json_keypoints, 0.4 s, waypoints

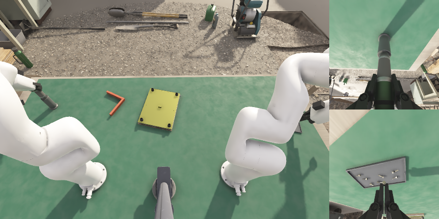R 320 -731 70, 18 33 -93, -87 50 0, 2. L 457 654 175, 46 2 -89, -5 100 0, 30. Camera -90 -1 795, 55 -1 -84, -2 -100 0
{"right": {"points": [298.3, -770.6, 180.8, 329.8, -736.8, 69.5, 310.7, -725.9, 69.6]}, "left": {"points": [402.4, 650.7, 281.8, 456.1, 678.5, 175.1, 458.9, 628.7, 175.2]}}

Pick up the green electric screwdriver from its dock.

{"right": {"points": [308.9, -756.3, 200.6, 334.7, -717.2, 89.6, 315.5, -711.6, 89.0]}, "left": {"points": [401.9, 650.3, 301.9, 456.2, 663.4, 195.3, 457.3, 643.2, 195.3]}}
